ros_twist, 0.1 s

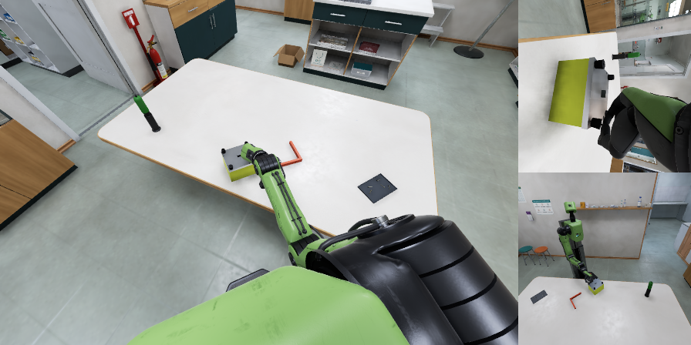R 606 -213 875, 51 -55 -66, 73 68 0, 0, tips 18 41 105, 19 54 107, 6 44 69, -10 41 61. Base. Head -22 56. Camera 116 -27 1505, 52 -21 -83, -38 -93 0

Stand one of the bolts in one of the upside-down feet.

twist: {linear: {x: -0.001, y: 0.005, z: 0.001}, angular: {x: -0.25, y: -0.24, z: 0.19}}
gripper: {position: 0.000}
thumb: {thumb_x: 0.000, thumb_y: 0.000, thumb_z: 0.000}
index: {index_x: 0.000, index_y: 0.000, index_z: 0.000}
middle: {middle_x: 0.000, middle_y: 0.000, middle_z: 0.000}
ring: {ring_x: 0.000, ring_y: 0.000, ring_z: 0.000}
cmd_vel: {linear: {x: 0.000, y: 0.000}, angular: {z: 0.00}}
head: {pan: 0.00, tilt: 0.00}
